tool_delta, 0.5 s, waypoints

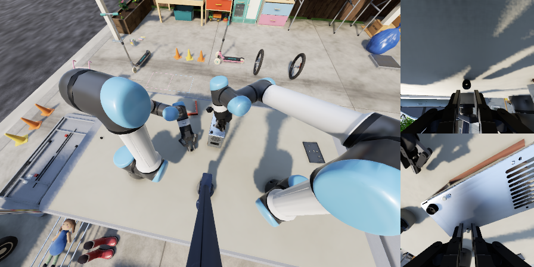R 129 652 404, 19 97 -16, 65 0 76, 14. L -59 808 345, 26 63 -73, 94 0 34, 25. Camera 846, 0 87 49, 100 0 0

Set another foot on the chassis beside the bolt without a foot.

R500500501500500500501 L510500505500492500500
